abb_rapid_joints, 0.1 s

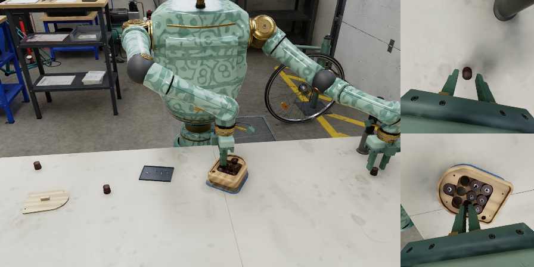R joints 98 0 -116 85 -110 76 -26, 439 42 60, 0 0 -100, 100 0 0, 7. L joints 49 46 -11 49 79 -113 15, 502 585 39, -1 0 -100, 0 100 0, 38. Torso joints 291. Camera 1355 -145 756, -84 10 -53, 11 99 0
T_ROB_R: MoveAbsJ [98.3,-0.1,-115.6,85.4,-110.3,76.2,-25.7], vmax, fine, tool0;
T_ROB_R: g_MoveTo 7.0;
T_ROB_L: MoveAbsJ [49.0,45.6,-10.8,48.9,78.7,-113.4,15.4], vmax, fine, tool0;
T_ROB_L: g_MoveTo 38.3;
Set_torso [291.1];

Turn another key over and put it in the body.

T_ROB_R: MoveAbsJ [97.7,-0.3,-115.9,85.1,-110.7,75.6,-25.4], vmax, fine, tool0;
T_ROB_R: g_MoveTo 4.2;
T_ROB_L: MoveAbsJ [48.9,45.2,-11.1,47.8,77.5,-111.4,14.0], vmax, fine, tool0;
